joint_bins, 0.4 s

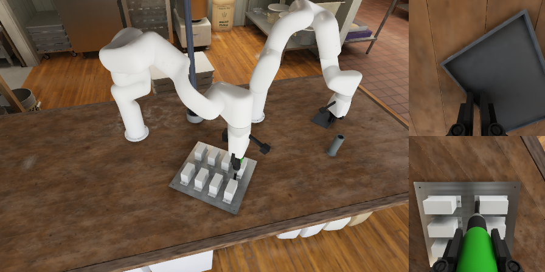R joints 22 22 24 97 -9 59 -3, 488 70 961, 5 7 -100, 79 -61 0, 34. L joints -61 12 -7 140 1 25 -156, 214 728 795, 0 5 -100, -100 -4 0, 8. Camera 989 -172 1624, -68 16 -71, 22 98 0

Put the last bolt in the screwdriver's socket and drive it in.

129 129 128 127 127 128 129 0 128 128 128 128 128 128 128 26
